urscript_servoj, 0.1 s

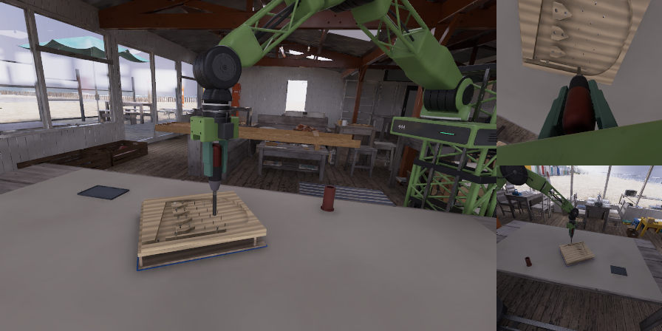R joints -15 64 65 1 51 69, 1051 268 195, 0 1 -100, -82 -58 -1, 32. Torso joints 816. Base. Camera 1117 843 379, -24 -93 -26, -97 24 5
servoj([-0.2590, 1.1214, 1.1377, 0.0179, 0.8870, 1.2049])
rq_move(176)
set_torso([0.816])
set_base([0.000, 0.000, 0.0000])

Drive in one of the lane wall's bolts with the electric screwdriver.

servoj([-0.2603, 1.1294, 1.1176, 0.0175, 0.8998, 1.2213])
rq_move(255)
